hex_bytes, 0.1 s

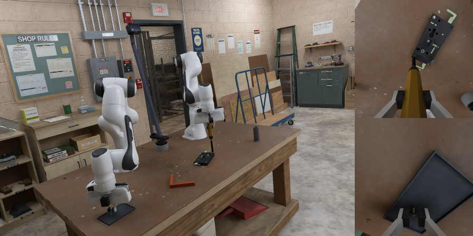R -389 615 1061, 0 100 0, 99 0 -11, 13. L 156 438 1627, 1 100 0, -100 1 -4, 28. Camera 643, -3 21 98, 99 13 0

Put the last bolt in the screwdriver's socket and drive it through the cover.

80080181C8008007F1E12800800800800800800FFA
